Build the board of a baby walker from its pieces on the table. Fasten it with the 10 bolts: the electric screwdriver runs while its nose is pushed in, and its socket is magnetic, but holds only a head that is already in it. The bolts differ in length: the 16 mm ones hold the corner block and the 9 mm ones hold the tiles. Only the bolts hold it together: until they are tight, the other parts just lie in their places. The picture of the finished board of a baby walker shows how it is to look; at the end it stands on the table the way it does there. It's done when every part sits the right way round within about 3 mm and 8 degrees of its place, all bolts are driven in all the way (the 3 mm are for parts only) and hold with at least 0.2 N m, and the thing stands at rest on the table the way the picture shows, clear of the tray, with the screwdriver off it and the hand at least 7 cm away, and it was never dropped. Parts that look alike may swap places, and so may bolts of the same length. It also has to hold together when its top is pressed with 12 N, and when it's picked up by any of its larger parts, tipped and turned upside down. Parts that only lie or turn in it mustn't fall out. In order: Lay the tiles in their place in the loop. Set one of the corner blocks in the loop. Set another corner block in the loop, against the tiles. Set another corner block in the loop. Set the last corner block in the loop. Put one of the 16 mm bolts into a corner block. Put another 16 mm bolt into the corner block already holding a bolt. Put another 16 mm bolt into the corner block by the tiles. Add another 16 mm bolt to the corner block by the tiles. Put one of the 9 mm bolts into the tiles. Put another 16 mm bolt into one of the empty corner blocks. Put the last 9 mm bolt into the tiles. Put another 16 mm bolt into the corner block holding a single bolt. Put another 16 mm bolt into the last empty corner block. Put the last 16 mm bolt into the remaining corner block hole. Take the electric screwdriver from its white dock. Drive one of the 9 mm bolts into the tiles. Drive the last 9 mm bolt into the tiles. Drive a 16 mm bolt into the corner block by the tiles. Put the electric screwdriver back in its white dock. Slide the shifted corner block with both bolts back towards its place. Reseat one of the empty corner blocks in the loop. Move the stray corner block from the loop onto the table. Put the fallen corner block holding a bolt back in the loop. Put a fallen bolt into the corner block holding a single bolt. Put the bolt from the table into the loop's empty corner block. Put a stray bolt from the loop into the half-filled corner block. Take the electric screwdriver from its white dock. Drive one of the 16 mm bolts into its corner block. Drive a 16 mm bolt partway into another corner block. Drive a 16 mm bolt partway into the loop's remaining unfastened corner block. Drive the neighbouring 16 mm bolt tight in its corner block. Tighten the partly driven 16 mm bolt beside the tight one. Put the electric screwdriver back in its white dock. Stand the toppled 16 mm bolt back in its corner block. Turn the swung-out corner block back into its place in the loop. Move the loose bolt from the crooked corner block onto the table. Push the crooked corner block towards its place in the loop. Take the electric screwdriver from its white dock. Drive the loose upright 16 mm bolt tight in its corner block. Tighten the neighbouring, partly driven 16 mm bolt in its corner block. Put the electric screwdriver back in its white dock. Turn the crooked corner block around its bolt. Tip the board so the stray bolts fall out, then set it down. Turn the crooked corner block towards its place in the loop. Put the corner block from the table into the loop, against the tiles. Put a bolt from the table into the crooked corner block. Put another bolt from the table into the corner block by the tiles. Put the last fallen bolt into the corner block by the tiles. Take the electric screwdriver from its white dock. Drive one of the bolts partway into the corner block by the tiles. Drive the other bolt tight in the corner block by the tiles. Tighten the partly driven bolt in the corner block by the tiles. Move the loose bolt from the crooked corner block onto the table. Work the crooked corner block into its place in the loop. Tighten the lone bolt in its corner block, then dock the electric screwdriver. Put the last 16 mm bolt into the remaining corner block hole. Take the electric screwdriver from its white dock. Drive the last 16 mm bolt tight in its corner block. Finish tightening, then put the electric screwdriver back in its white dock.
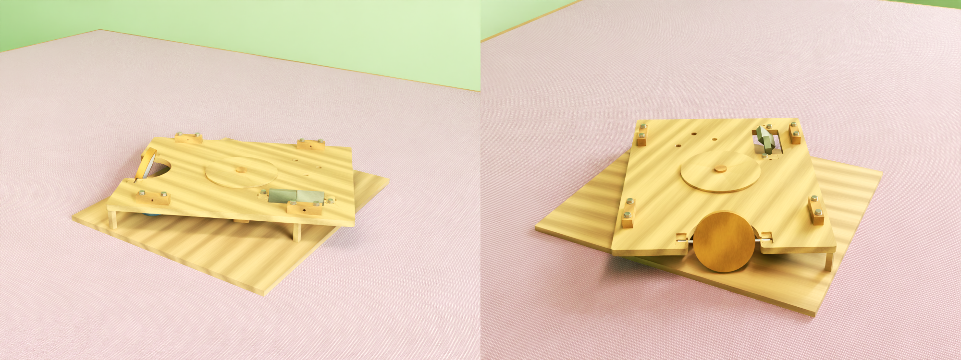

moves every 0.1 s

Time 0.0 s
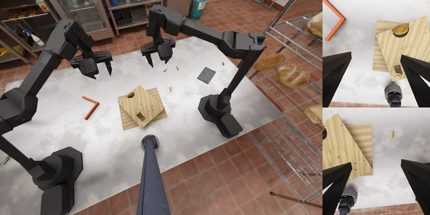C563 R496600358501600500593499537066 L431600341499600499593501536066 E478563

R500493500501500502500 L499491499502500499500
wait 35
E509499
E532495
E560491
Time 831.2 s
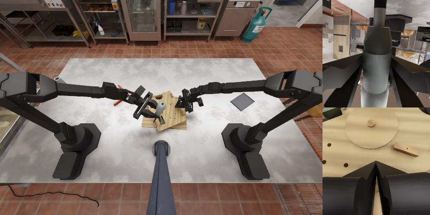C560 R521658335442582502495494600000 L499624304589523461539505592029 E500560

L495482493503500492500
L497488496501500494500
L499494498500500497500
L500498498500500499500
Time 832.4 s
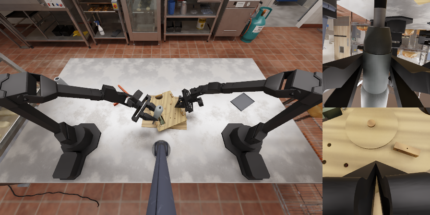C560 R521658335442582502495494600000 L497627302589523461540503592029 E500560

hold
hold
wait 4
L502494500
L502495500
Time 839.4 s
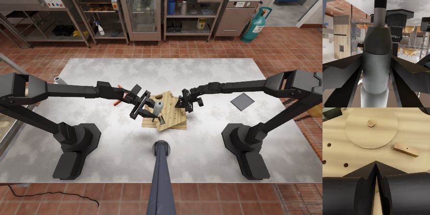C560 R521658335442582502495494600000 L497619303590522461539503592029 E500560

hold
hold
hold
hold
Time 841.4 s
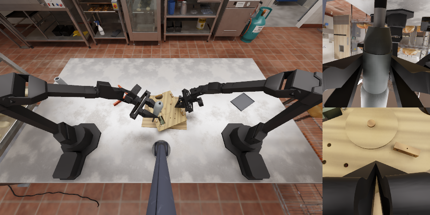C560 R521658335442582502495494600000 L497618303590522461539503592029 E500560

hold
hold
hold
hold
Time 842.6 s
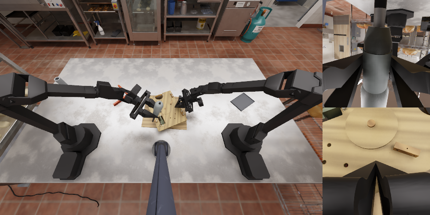C560 R521658335442582502495494600000 L497618303590522461539503592029 E500560

hold
hold
hold
hold
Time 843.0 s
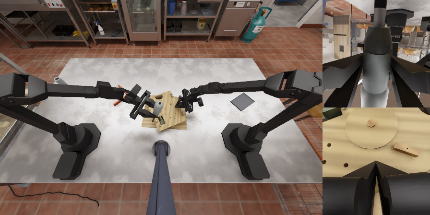C560 R521658335442582502495494600000 L497618303590522461539503592029 E500560

hold
hold
hold
hold
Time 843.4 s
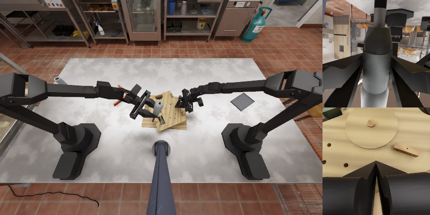C560 R521658335442582502495494600000 L497618303590522461539503592029 E500560

hold
hold
hold
hold
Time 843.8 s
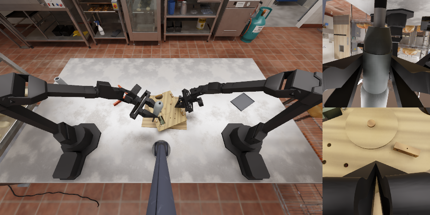C560 R521658335442582502495494600000 L497618303590522461539503592029 E500560

hold
hold
hold
hold
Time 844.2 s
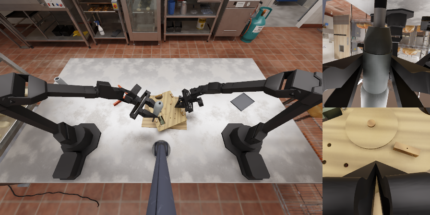C560 R521658335442582502495494600000 L497618303590522461539503592029 E500560

hold
hold
hold
hold
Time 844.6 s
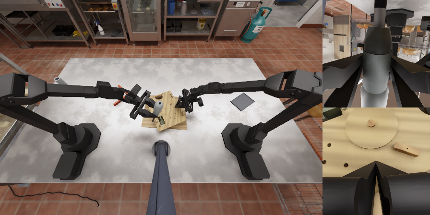C560 R521658335442582502495494600000 L497618303590522461539502592029 E500560

hold
hold
hold
hold
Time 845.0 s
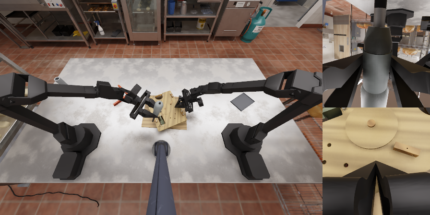C560 R521658335442582502495494600000 L497618303590522461539502592029 E500560

hold
hold
hold
hold
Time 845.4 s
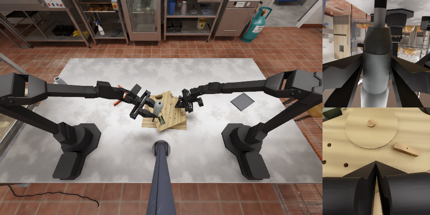C560 R521658335442582502495494600000 L497618303590522461539502592029 E500560

hold
hold
hold
hold
hold
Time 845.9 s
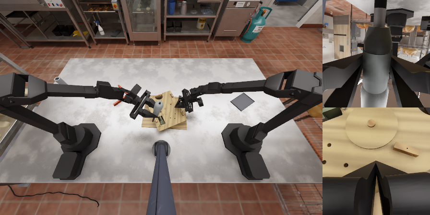C560 R521658335442582502495494600000 L497618303590522461539502592029 E500560

hold
hold
hold
hold
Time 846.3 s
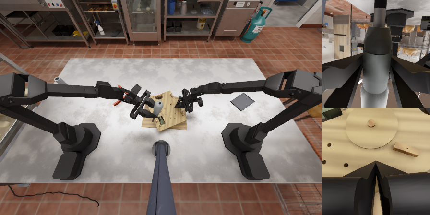C560 R521658335442582502495494600000 L497618303590522461539502592029 E500560

hold
hold
hold
hold
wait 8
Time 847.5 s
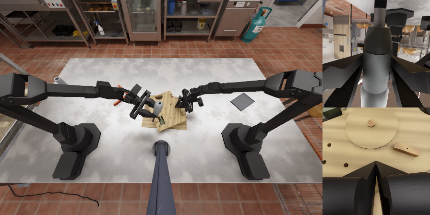C560 R521658335442582502495494600000 L497618303590522461539502592029 E500560

hold
hold
hold
hold
hold
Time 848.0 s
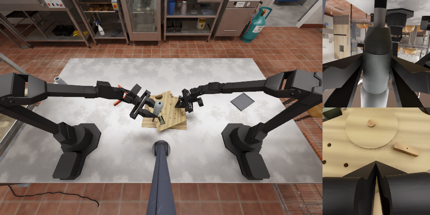C560 R521658335442582502495494600000 L497618303590522461539502592029 E500560

hold
hold
hold
hold
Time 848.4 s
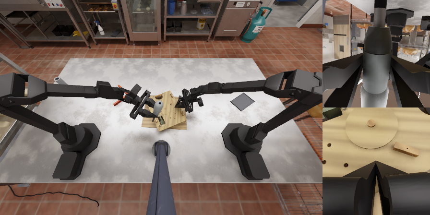C560 R521658335442582502495494600000 L497618303590522461539502592029 E500560

hold
hold
hold
hold
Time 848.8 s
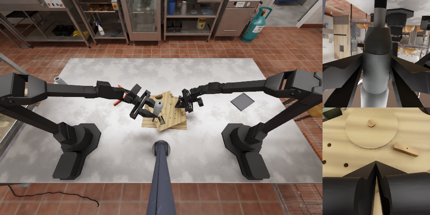C560 R521658335442582502495494600000 L497618303590522461539502592029 E500560

hold
hold
hold
hold
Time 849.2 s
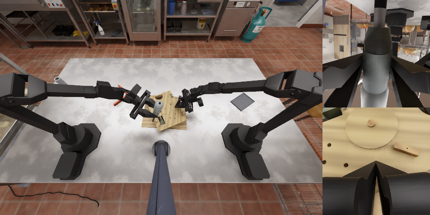C560 R521658335442582502495494600000 L497618303590522461539502592029 E500560

hold
hold
hold
hold
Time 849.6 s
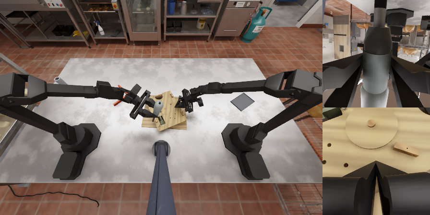C560 R521658335442582502495494600000 L497618303590522461539502592029 E500560

hold
hold
hold
hold
hold
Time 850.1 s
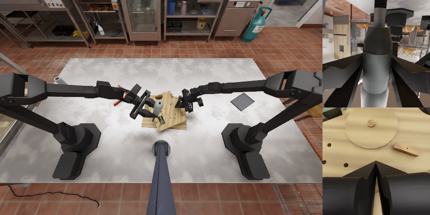C560 R521658335442582502495494600000 L497618303590522461539502592029 E500560

hold
hold
hold
hold
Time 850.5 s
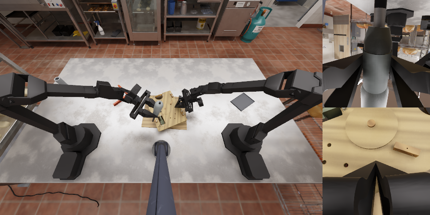C560 R521658335442582502495494600000 L497618303590522461539502592029 E500560

hold
hold
hold
hold
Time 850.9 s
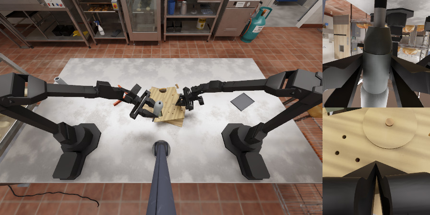C560 R522658338442582503497494600000 L497618303590522461539502592029 E500560

R493489496502498503514 L501492500500500498500
R492485500503499504505
hold
hold
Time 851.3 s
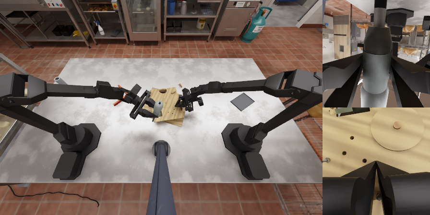C560 R521657337442581503496493600000 L497618303590522461539502592029 E500560

hold
hold
hold
R495486503
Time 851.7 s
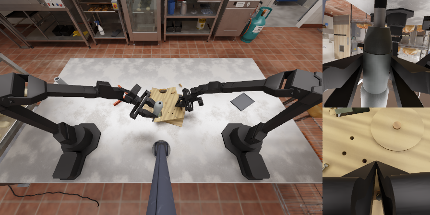C560 R521657337442581503496493600000 L497618303590522461539502592029 E500560

hold
hold
hold
hold
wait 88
